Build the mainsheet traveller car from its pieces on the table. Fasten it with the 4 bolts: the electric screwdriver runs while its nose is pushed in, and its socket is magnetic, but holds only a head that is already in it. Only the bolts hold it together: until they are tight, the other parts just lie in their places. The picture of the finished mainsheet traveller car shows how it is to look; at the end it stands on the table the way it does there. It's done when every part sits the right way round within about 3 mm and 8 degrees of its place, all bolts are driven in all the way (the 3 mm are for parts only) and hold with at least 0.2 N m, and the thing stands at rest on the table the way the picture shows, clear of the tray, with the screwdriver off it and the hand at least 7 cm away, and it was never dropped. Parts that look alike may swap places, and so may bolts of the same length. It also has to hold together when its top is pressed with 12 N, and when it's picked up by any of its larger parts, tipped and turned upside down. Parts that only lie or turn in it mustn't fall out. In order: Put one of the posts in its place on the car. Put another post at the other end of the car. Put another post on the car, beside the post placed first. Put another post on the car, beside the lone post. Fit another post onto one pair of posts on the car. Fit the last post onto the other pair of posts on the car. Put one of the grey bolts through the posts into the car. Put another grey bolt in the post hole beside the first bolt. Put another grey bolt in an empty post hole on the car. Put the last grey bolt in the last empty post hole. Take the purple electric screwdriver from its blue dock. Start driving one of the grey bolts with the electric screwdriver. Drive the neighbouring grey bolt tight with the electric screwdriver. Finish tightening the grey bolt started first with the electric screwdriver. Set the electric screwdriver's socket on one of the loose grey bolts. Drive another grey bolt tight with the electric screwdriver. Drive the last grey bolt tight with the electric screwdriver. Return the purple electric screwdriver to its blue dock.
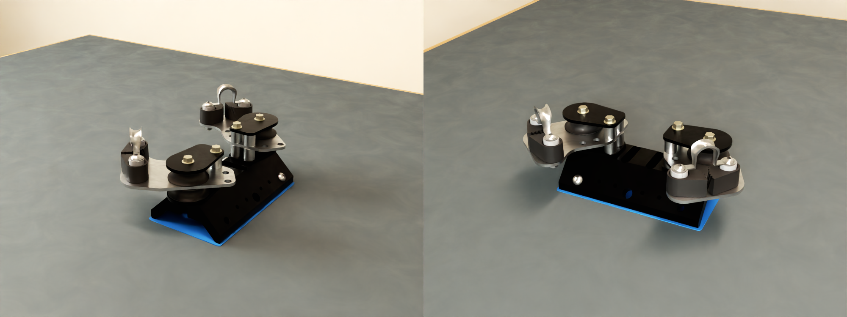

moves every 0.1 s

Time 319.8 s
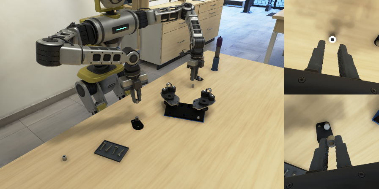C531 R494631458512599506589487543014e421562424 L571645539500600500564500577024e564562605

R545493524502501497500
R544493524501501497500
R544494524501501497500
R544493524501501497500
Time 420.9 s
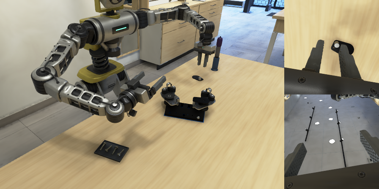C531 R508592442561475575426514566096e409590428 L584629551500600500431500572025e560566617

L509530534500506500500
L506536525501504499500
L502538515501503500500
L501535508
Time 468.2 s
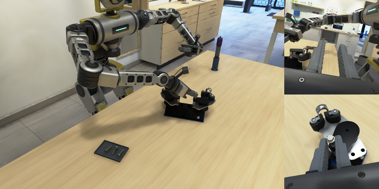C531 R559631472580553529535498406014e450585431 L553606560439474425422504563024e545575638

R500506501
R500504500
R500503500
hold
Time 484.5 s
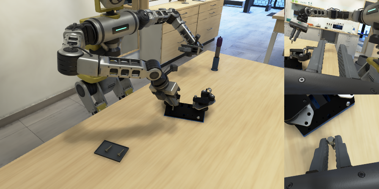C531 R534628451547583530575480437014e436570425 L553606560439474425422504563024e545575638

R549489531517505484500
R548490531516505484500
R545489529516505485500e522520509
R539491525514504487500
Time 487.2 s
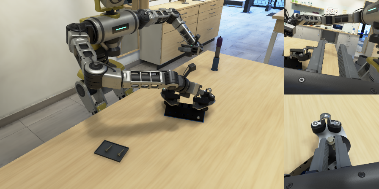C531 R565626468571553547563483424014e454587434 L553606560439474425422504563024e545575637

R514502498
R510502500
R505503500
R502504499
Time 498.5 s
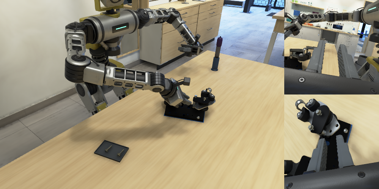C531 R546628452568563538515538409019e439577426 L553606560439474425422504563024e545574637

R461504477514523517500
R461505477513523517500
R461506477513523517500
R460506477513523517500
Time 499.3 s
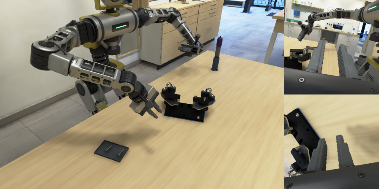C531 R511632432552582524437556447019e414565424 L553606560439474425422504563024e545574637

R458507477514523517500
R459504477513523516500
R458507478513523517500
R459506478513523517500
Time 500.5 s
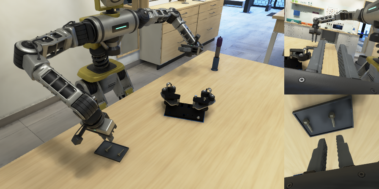C531 R465643408520590538410502544019e400566427 L553606560439474425422504563024e545574637

R496518498
R499510500
hold
hold
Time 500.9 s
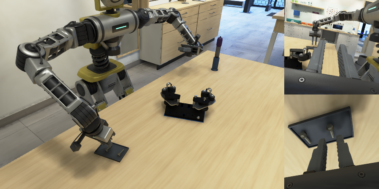C531 R463649407519590538411500546019e402568427 L553606560439474425422504563024e545574637

hold
hold
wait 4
R500504500
R500508500
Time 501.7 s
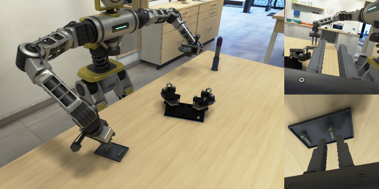C531 R463650407519591538411500545019e402568427 L553606560439474425422504563024e545574637

R499511500
R499512500
R500510500
R501507500
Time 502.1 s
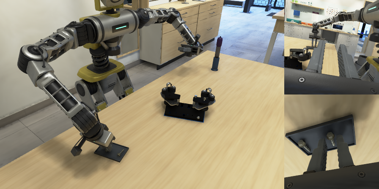C531 R463654407519591538411500546019e403569426 L553606560439474425422504563024e545574637

R501506500
R500505500
R500503500
hold
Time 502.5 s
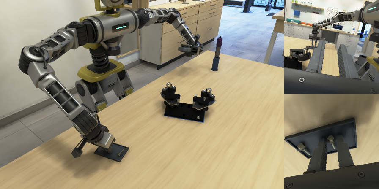C531 R463656407519591538411500546019e404570426 L553606560439474425422504563024e545574637

hold
hold
hold
hold
hold
hold
R500500500500500500482
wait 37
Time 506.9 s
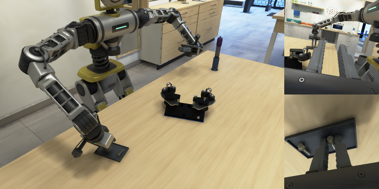C531 R463656407519591538411500546014e404570426 L553606560439474425422504563024e545574637

R500498499
R499493499
R500484500500499499500
R502473502499498498500
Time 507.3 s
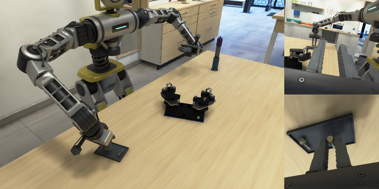C531 R463651407520590538411501545014e403569427 L553606560439474425422504563024e545574637

R506467505497494497500
R512469509494489493500
R518476513491484489500
R522485516489480486500
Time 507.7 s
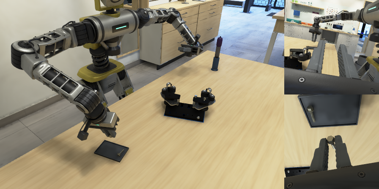C531 R469639412525591532405516527014e397566428 L553606560439474425422504563024e545574637

R524491518488477484500
R525494519487476484500
R525495518487477484500
R525495518488477484500
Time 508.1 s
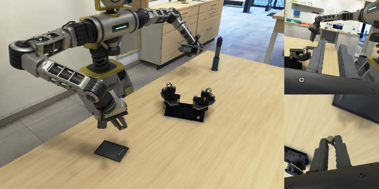C531 R480637420536590525409540488014e395566429 L553606560439474425422504563024e545574637

R525495518488477484500
R525494519487477484500
R525494519487477484500
R526493519487476483500
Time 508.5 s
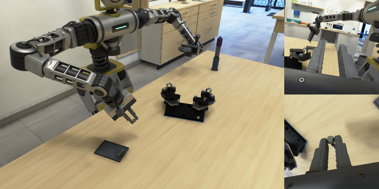C531 R491634428549584523431553451014e396567429 L553606560439474425422504563024e545574637

R526494520488476484500
R526493521488477484500e510499497
R525493522487477484500 Le499502501
R524493522487477483500e510502497
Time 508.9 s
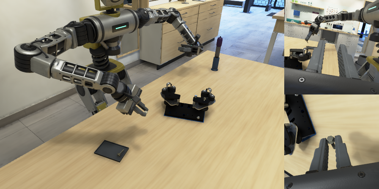C531 R501632437559576527467553422014e400568427 L553606560439474425422504563024e545574637

R523494522487477484500
R524493522487477484500
R524495523487476484500
R524493521487476484500
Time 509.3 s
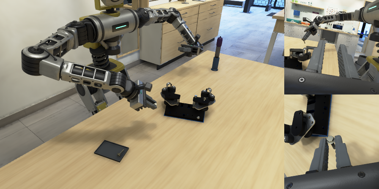C531 R512628446565567535509540409014e406570426 L553606560439474425422504563024e545574637

R523493520488477484500
R523493521488477484500
R523493523487477483500
R523493523487477483500
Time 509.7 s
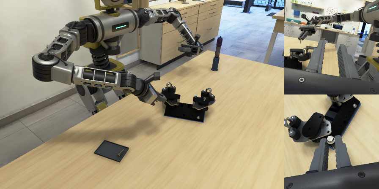C531 R522626456567558547547516413014e414575425 L553606560439474425422504563024e545574637

R523494521487477484500
R521494519488479486500e525510499
R518496517490482487500
R515498514492485489500
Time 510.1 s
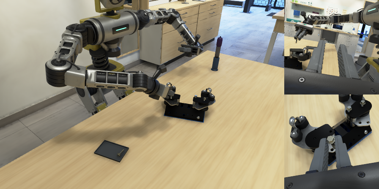C531 R530623464563553557571491430014e424581425 L553606560439473425422504563024e545575638

R511501509494489492500
R505508504497494496500
R501510501
R500506501499500500500
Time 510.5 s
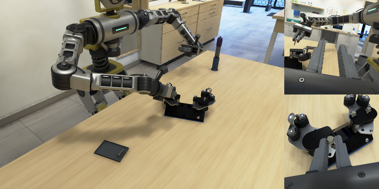C531 R532626466561552559575484436014e428584426 L553606560439474425422504563024e545575638

R500502500 L500500500
hold
hold
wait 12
R502500502
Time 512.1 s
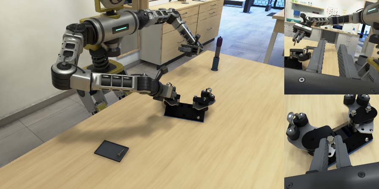C531 R532626466561553559575484436014e428584426 L553606560439474425422504563024e545575638

R504500505
R507500509
R509500512
R510500513
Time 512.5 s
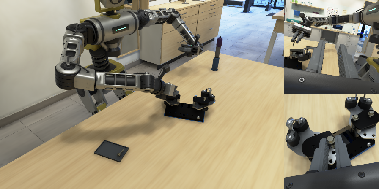C531 R536627470561553559575484436014e431584426 L553606560439474425422504563024e545575638

R510499513
R508500510
R505503506
R502504503
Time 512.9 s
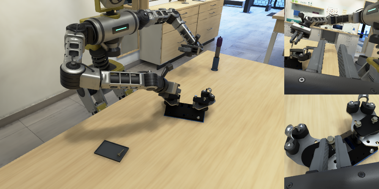C531 R538627473561553559575484436014e435584427 L553606560439474425422504563024e545575638

R500505501
R500504501
R500503500
R500502500
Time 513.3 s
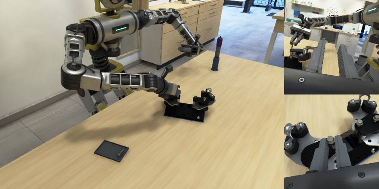C531 R538629474561553559575484436014e436585427 L553606560439474425422504563024e545575638

R500502500
R500502500
R499501500
R499501501
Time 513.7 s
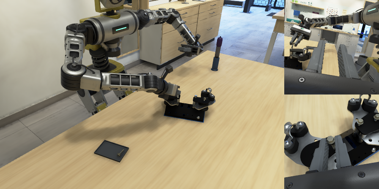C531 R538629474561553559575484436014e436585427 L553606560439474425422504563024e545575638

R499501501
R500502500502500502500
R501501498504500505500
R502500498506500506500
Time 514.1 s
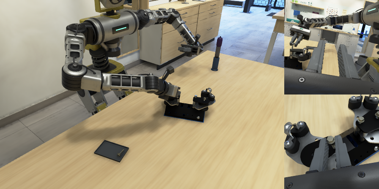C531 R538630474559553561576490436014e436586427 L553606560439474425422504563024e545575638

R502500498506500507500
R502501498506500507500
R502501498505500506500
R501502499503500504500e505498502
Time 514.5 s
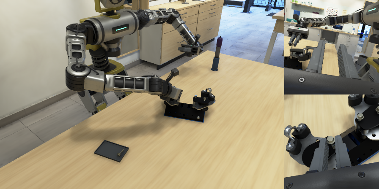C531 R539630473554554565576502435014e439587428 L553606560439474425422504563024e545575638

hold
R500501500
hold
hold
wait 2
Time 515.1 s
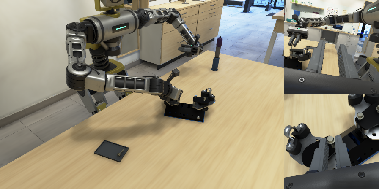C531 R539630473553554565576503436014e440586428 L553606560439474425422504563024e545574637

R500500499501500500500
R500502500
R500505500
R500506501
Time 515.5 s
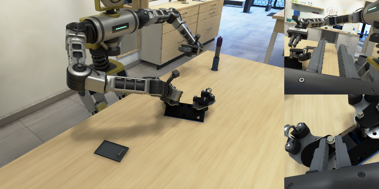C531 R539632473553553566576503436014e440587429 L553606560439474425422504563024e545574637

R499507501
hold
R500502500
hold
hold
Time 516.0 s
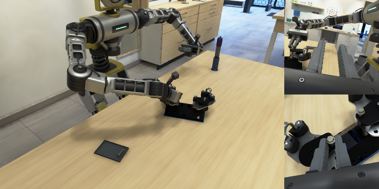C531 R539633473553553566576503436014e440588429 L553606560439474425422504563024e545574637

hold
R500500500500500500514
R500500500500500500505
hold
hold
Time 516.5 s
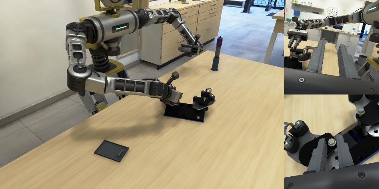C531 R539633473553553566576503436019e440588429 L553606560439474425422504563024e545574637

hold
hold
hold
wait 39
R500499500
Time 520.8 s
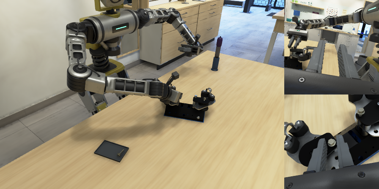C531 R539633473553553566576503436019e440588429 L553606560439474425422504563024e545574637

R500494500
R500489500
R497484497501503502500
R494483492503507506500
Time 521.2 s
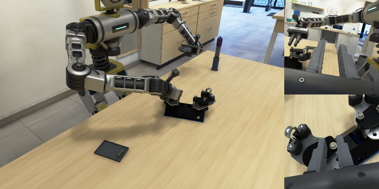C531 R539629472554553565575505434019e439585428 L553606560439474425422504563024e545574637

R489489485506512509500
R484498480508517513500
R480503475510520516500
R479505473510522517500
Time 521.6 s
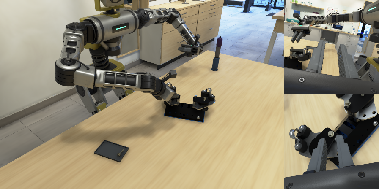C531 R532627464558557558556525421019e431580425 L553606560439474425422504563024e545574637

R477507473511524518500e476482496
R477506473511524518500
R477505472511524518500
R478505472511524518500
